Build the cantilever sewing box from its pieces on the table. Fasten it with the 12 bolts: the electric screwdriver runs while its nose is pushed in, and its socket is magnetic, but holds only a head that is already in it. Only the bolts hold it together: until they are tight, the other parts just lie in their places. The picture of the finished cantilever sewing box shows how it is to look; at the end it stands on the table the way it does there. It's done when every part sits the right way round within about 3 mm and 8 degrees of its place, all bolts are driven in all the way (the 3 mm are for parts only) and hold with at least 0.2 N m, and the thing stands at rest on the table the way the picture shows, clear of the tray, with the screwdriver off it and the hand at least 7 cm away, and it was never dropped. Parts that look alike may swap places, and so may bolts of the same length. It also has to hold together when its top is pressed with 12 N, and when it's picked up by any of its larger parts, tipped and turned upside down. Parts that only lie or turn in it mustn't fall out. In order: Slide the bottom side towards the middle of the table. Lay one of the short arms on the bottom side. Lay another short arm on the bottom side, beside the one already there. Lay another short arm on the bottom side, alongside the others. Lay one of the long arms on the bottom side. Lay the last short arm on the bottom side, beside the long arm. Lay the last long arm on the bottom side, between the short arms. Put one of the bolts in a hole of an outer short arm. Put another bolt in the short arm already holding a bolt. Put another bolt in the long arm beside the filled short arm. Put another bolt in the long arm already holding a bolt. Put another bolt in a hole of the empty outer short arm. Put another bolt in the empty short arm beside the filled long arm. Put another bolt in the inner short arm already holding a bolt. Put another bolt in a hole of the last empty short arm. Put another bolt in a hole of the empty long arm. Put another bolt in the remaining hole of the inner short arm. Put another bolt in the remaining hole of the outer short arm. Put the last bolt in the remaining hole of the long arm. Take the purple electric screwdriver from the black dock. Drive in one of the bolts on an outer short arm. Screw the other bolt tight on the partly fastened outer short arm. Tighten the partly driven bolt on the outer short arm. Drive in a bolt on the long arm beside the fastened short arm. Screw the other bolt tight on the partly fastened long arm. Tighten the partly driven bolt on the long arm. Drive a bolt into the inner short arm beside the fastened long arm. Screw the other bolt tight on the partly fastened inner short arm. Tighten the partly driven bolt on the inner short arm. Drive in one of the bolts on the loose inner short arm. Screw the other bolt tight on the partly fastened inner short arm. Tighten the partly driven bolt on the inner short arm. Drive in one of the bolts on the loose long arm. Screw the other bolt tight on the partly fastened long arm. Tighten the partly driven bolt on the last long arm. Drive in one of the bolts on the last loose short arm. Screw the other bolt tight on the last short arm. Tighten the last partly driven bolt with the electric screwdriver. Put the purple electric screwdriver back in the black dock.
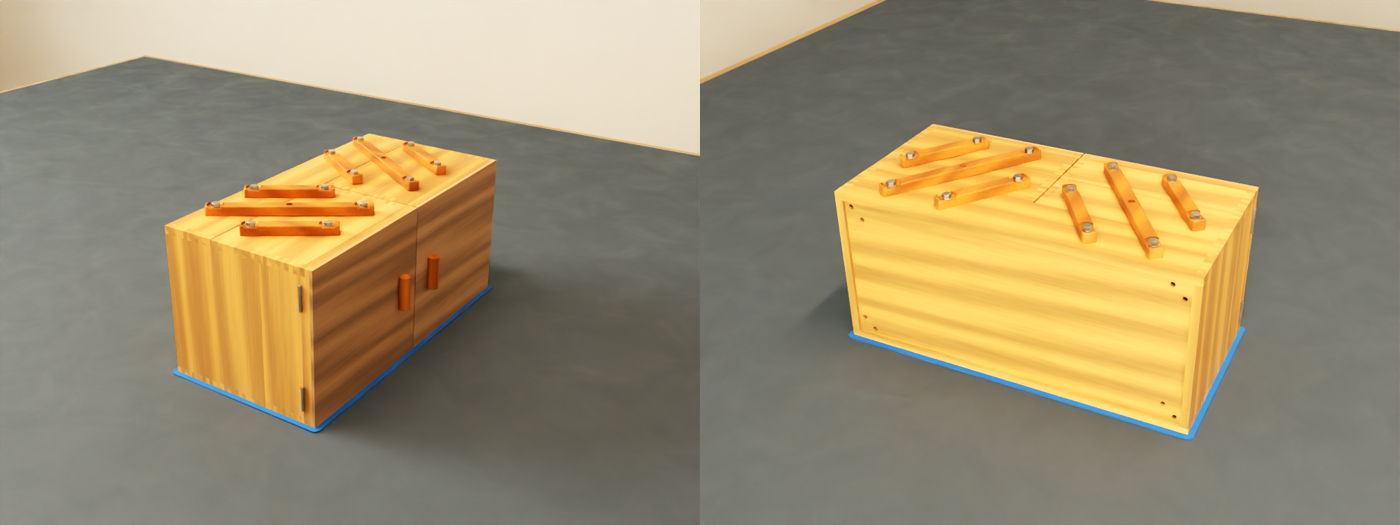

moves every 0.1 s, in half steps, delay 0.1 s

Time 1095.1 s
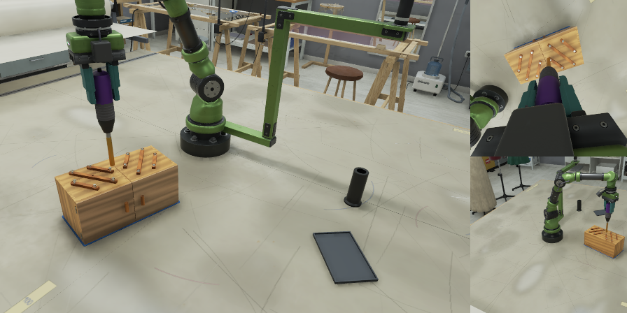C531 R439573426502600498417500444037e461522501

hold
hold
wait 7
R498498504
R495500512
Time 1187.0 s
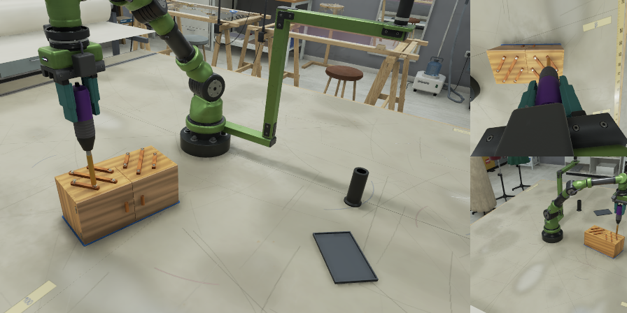C531 R434575410502600499437500422037e452533485

R500500498498538500500
R504500498498534500500
R504502498500528500500
R504502498500510500500
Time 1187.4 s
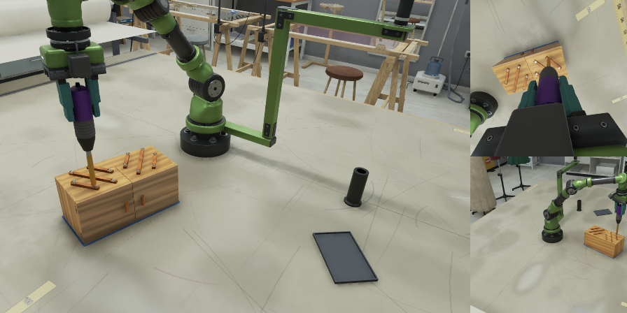C531 R434575410501600498418499442037e453532485

R502502500500494498500
hold
hold
hold
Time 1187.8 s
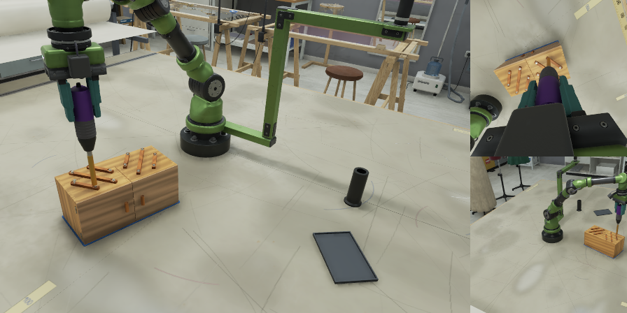C531 R435575410501600498417500444037e453532485

hold
hold
hold
R500498500
R498496500
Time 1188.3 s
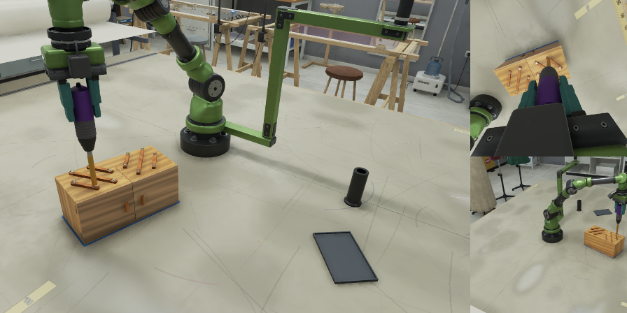C531 R435575410501600498417500444037e453532485

R498494500
R498492500
R502490500
R504490500
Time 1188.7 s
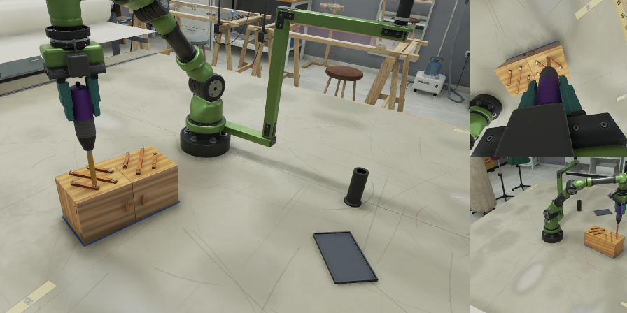C531 R435575410502600498417500444037e453532485

R506490496
R506490494
R506494492
R506494492
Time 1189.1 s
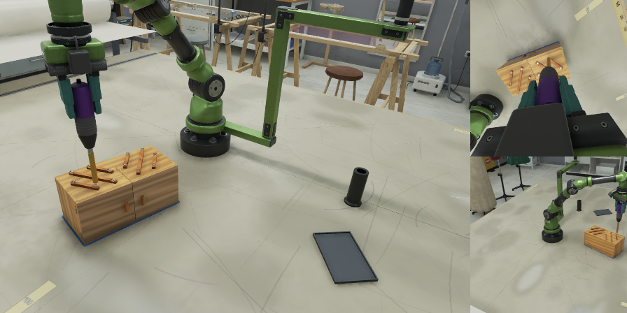C531 R436573409501600498417500444037e454533484

hold
hold
R500498500
hold
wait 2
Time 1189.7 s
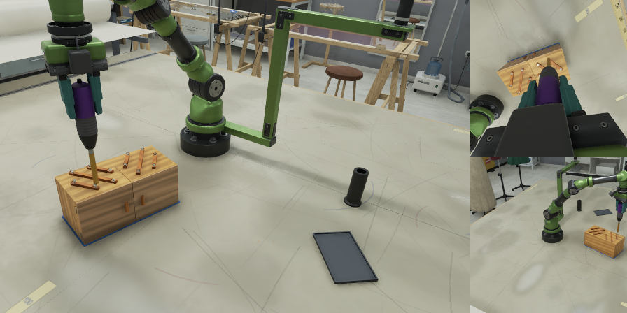C531 R436573408502600498417500444037e454533482

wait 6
R496500506
R489500515
R489502517
R494504508
R498504502
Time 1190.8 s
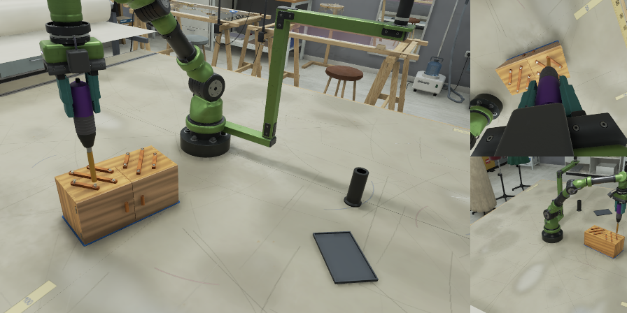C531 R435573410502600498417500444037e454532485

R498504500
hold
R500502500e492502504
hold
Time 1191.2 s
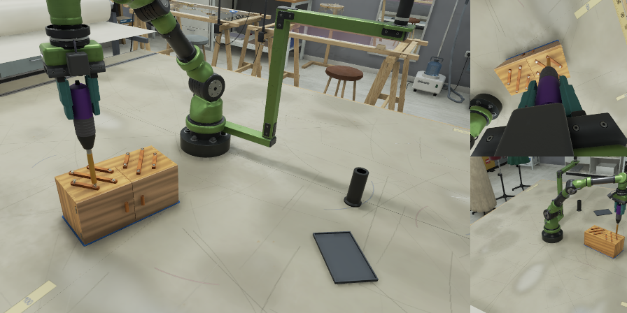C531 R434575411502600498417500444037e454532485

R500500502
R500500502
R500500500
R502500500500490500500
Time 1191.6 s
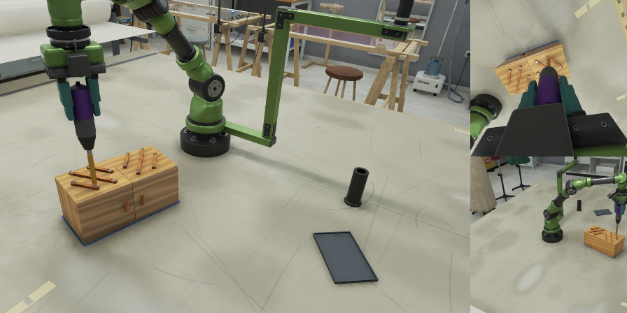C531 R434575411501600498417500444037e453532486

R502500500500474500500
R502500500500464500500
R500500500500462500500
R500500500500462500500
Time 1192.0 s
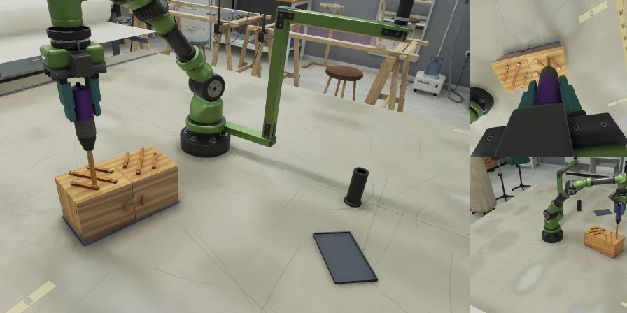C531 R435575411502600498427500432037e452532486

R500500500500462500500
R500500500500462500500
R500502500500462500500
R500502500500466500500
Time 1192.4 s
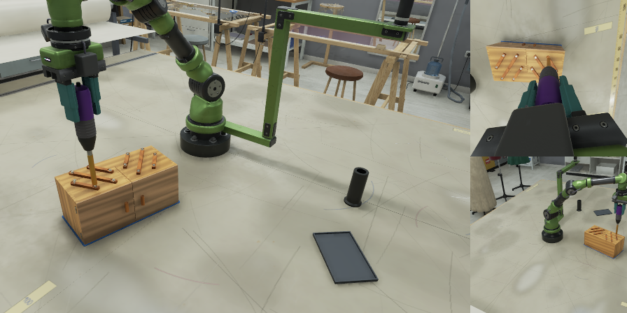C531 R435575411502600499449500414037e452533485

R498502500500474500500
R498502500500494500500
R500502500500520502500
R500500500500534502500
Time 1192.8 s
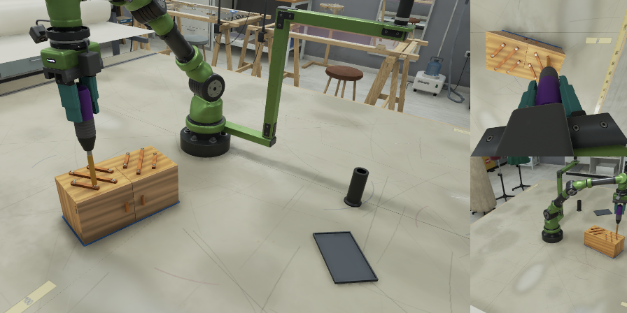C531 R435575411503600499464500407037e451533485

R500502500500538500500
R498502500500540500500
R500500500500540500500
R500500498500540500500e498502500
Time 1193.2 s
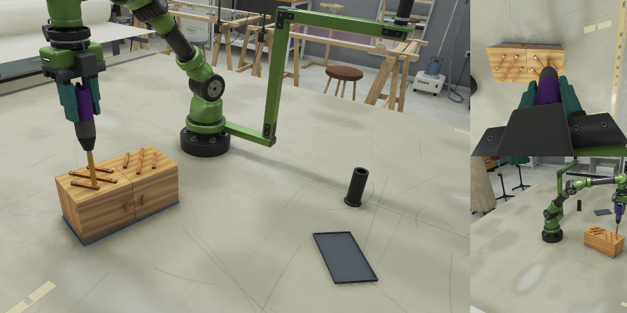C531 R435575411502600498441500420037e452532486

R502502498500538500500
R502502498500536500500
R504502496500534500500
R502502494500520500500
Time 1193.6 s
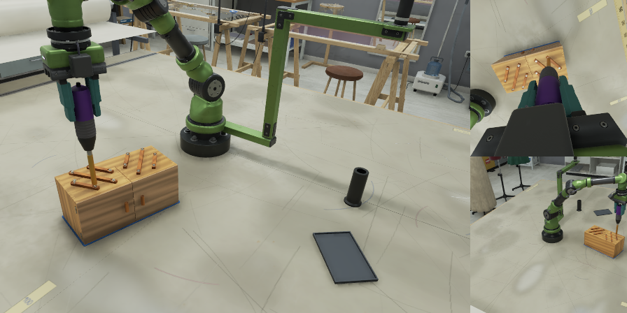C531 R435576411501600498420500439037e453532485

R500502494500502500500
R500502496498494500500
R500500498498494500500
R500500498
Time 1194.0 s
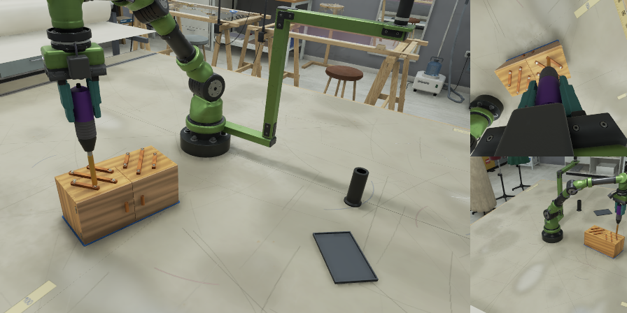C531 R435576410501600499416500445037e453533484

hold
hold
hold
hold
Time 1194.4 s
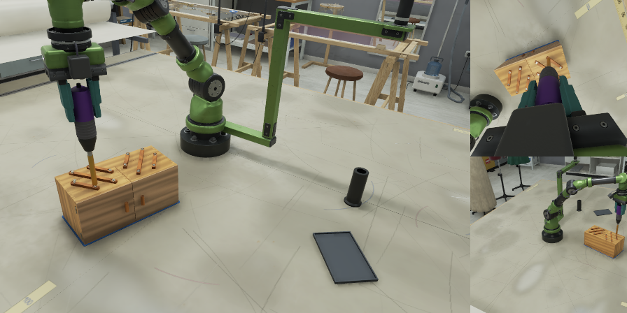C531 R435576410501600499417500445037e453533484

R498498500
R496496500
R498494500
R500492500
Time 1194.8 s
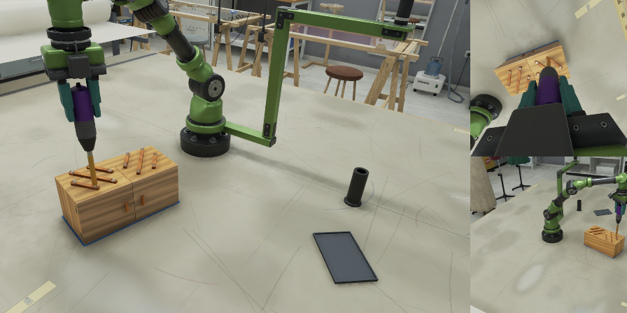C531 R435575410501600499417500444037e453533485

R502490500
R504490498
R506490494
R506492492
